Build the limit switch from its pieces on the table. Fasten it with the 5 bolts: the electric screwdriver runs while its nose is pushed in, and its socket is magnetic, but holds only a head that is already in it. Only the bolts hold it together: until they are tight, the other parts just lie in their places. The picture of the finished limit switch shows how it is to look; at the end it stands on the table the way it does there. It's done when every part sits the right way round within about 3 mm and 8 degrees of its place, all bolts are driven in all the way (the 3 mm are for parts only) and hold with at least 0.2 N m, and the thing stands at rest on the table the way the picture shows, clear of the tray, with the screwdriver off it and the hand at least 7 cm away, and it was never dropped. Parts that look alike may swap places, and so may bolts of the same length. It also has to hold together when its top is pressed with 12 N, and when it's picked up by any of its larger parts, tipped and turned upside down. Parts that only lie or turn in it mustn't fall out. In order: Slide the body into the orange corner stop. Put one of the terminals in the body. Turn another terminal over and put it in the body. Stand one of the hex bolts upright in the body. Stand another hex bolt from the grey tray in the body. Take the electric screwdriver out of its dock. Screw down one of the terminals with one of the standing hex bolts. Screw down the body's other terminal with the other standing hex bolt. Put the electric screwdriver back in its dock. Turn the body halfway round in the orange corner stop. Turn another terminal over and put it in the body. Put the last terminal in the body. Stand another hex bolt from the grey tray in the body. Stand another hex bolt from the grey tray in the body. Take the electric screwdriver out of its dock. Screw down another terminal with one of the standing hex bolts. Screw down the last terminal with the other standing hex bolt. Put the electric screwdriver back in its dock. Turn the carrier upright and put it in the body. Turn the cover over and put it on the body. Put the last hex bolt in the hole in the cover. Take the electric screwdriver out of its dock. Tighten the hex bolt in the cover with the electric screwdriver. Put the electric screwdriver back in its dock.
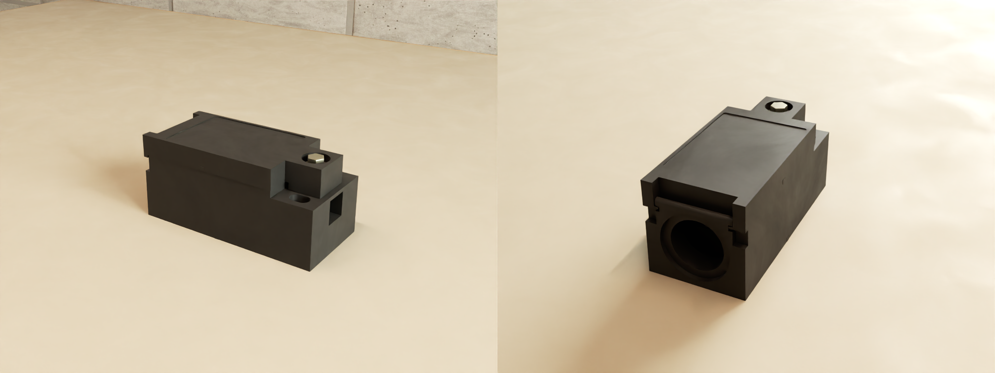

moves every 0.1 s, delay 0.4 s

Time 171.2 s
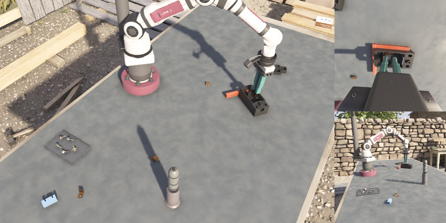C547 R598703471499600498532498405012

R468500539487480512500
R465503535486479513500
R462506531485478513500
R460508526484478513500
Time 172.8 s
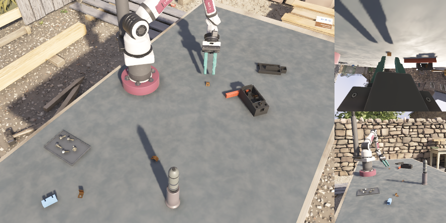C547 R553712506493561421599498490026

hold
hold
hold
hold
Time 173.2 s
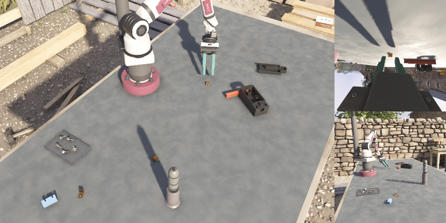C547 R552712506494559419600500493026

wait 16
R500503494
R499509481
R498512474499500500500
R497508481
hold
R500500499
hold
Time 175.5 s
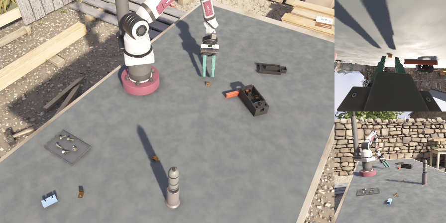C547 R552714503494559420600500492026

hold
hold
hold
hold
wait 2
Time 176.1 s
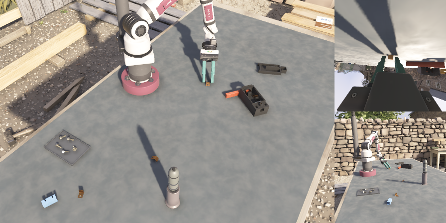C547 R552716498494558419600500492026

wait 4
R500500500500500500474
hold
hold
hold
R500499500
R501497500
R502493500501501497500
R507488501501504492500
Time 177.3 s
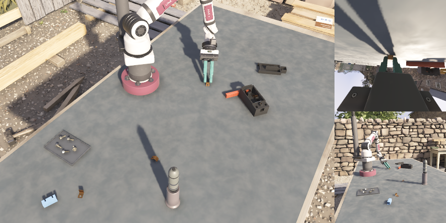C547 R552716498494558419600500492014

R514483503501508486500
R521481504501512478500
R527480504502516470500
R534482505503520463500
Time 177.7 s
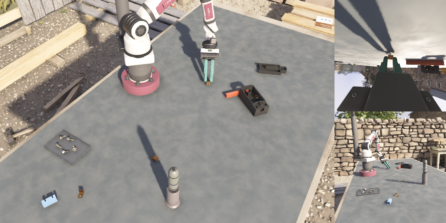C547 R552715498495559419600498492014

R538484504504523460500
R538487501505525459500
R537490499505525458500
R537492498506526458500
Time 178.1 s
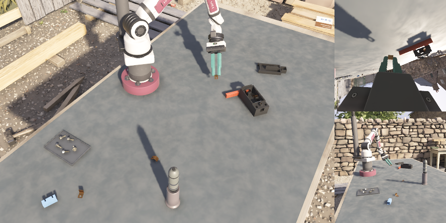C547 R562706500501563422588463471014

R537494497506526459500
R536498494506527459500
R534503492507527460500
R533506491507527460500
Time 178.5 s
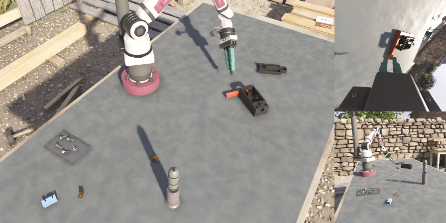C547 R578701500511565424536427443014

R532510490508527460500
R530516488508527459500
R527520487508526461500
R523522488507523466500
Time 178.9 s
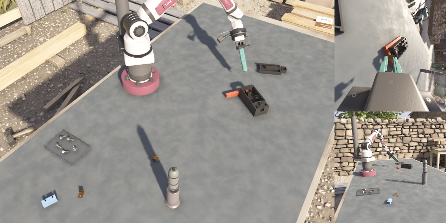C547 R593700497517564425467432435014

R518522490506518472500
R512517493505513480500
R507512495503508487500
R503506498501503494500
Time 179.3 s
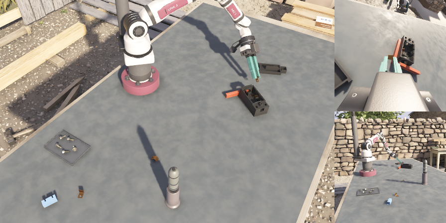C547 R605707492522561423415473454014

hold
hold
R500501500500500500500
hold
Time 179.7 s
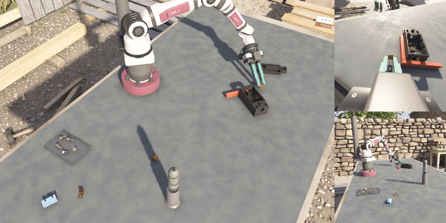C547 R609712489524559423405498469014

hold
hold
hold
hold
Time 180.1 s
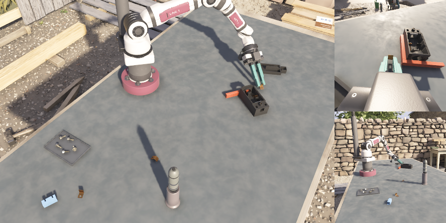C547 R609713489524559423405500470014

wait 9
R500502500
R501504500501500500500
R501505500
R501504500
R500503500
R500502500
R500502499
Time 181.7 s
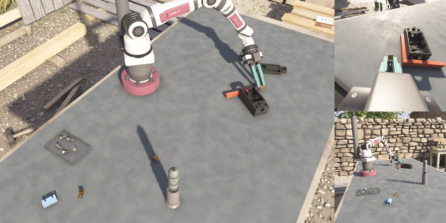C547 R610714489524559423405500470014

R501502499
R501502500
R500503500
hold
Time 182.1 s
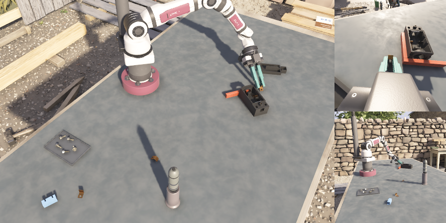C547 R610716489524559423405500470014

R500500500
hold
hold
hold
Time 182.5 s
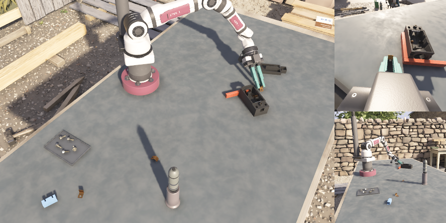C547 R610716489524559423405500470014

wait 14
R500500500500500500515
R500500500500500500512
hold
hold
R500499500
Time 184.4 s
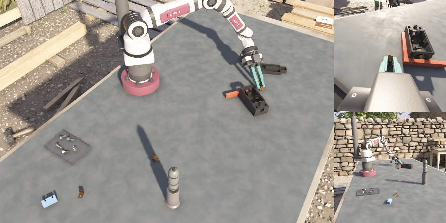C547 R610716489524559423405500470014

R499497502
R499494504500500499500
R501490506502503497500
R504486506506507495500
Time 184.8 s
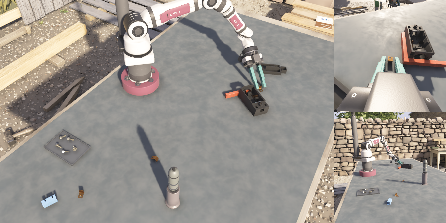C547 R610716489524559423405500470026

R510484504511512491500
R515484502515518486488
R520485500520523482500
R523488497524527480500
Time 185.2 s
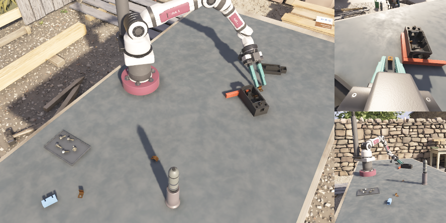C547 R610714490524560424404502471026

R523491495527529481500
R520494495528530482500
R512497495528531485500
R502499496527531489500
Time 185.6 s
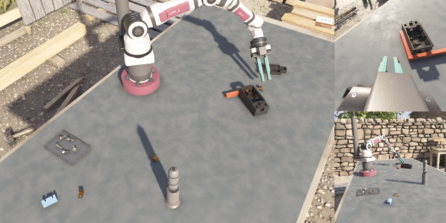C547 R615707491519571432403524498014

R489502497527531495500
R479505499526530499500
R473506501522526502500
R472505502518522504500
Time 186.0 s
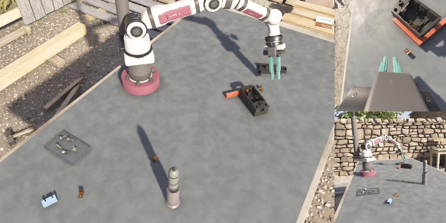C547 R623704489514589458423537551014

R476504502512516505500
R483503502508510504500
R490502501
hold
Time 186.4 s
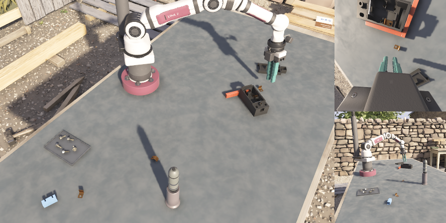C547 R616706489506599488455514588014

R499500500500500501500
R500500500
hold
hold
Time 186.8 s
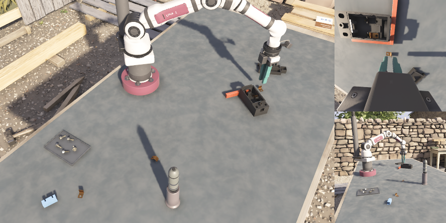C547 R609707490501600500470500595014

hold
hold
hold
hold
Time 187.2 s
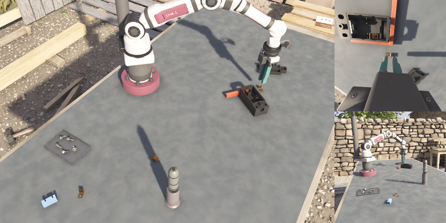C547 R608707490500600500470500595014

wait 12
R500501500
R501508501
R503521503500501500500
R504526504
R503517503499501500500
R501506501
hold
hold
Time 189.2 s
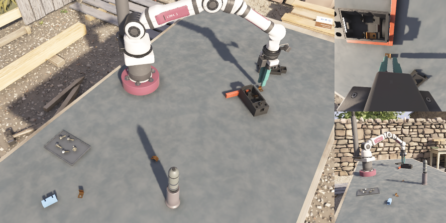C547 R609713491500600500471500596014

hold
hold
hold
hold
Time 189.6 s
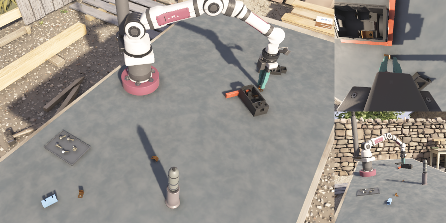C547 R610716491500600499471501596014

hold
hold
hold
hold
R500500500500500500486
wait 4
R500497500
R500493499500499500500
R501489497499494499500
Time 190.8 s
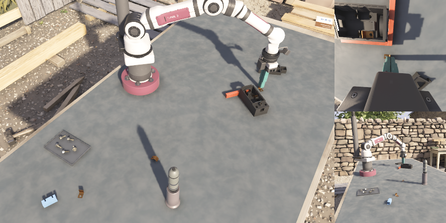C547 R610716491500600499471501596000

R501485494499487499500
R500483491497477499500
R500482488495469499500
R500484486494461500500
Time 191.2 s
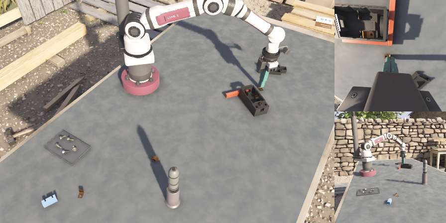C547 R610715491500600499471501596000

R499486485493456501500
R499488484492453502500
R499489484492452503500
R498491484492453504500
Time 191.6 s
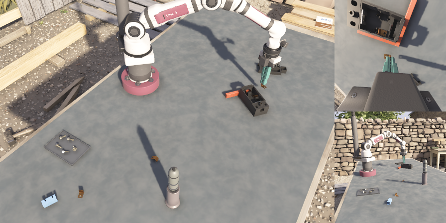C547 R610707487503600495443506582000

R497492484491453505500
R496494485491453506500
R495494486491454507500
R494496486490454509500
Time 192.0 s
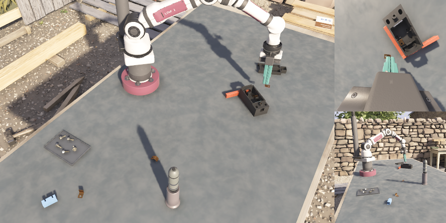C547 R610703481506599488407510536000

R493497487490454510500
R492499487491454511500
R491500487491454511500
R490502488491454512500
